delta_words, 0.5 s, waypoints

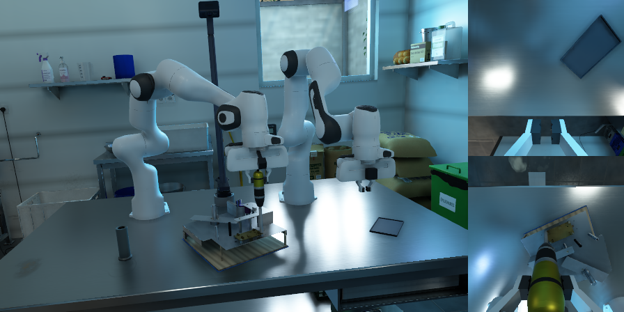R 62 305 1093, 1 100 -6, -100 1 -10, 35. L 438 382 1159, 0 100 0, 100 0 10, 12. Camera 572, -1 20 98, 100 6 0

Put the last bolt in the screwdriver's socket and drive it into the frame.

R left 1 down 6 tipaway 0 close 10 L right 0
